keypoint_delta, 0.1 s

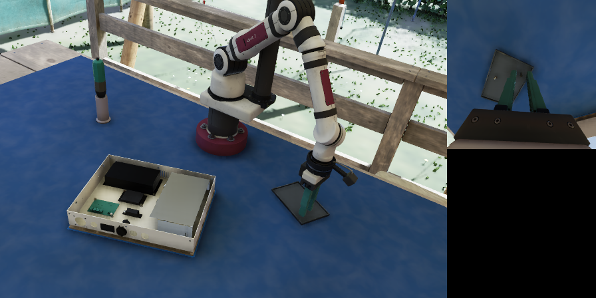R 290 734 777, -1 100 0, -68 0 -74, 22. Camera 768, 6 58 81, 100 -9 0

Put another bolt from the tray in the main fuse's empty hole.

R500505500494500493506500507
